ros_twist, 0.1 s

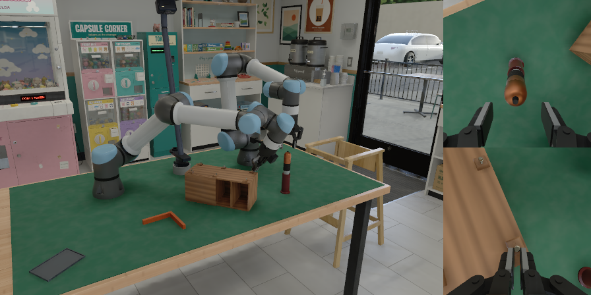R 497 149 173, -51 -11 -85, -26 96 4, 6. L 492 332 249, 0 -1 -100, -34 -94 0, 55. Camera 1676 -737 758, -81 48 -32, 51 86 0

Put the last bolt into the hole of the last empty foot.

right_twist: {linear: {x: 0.000, y: 0.000, z: -0.009}, angular: {x: 0.00, y: 0.00, z: 0.00}}
right_gripper: {position: 0.004}
left_twist: {linear: {x: 0.000, y: 0.000, z: 0.000}, angular: {x: 0.00, y: 0.00, z: 0.00}}
left_gripper: {position: 0.055}
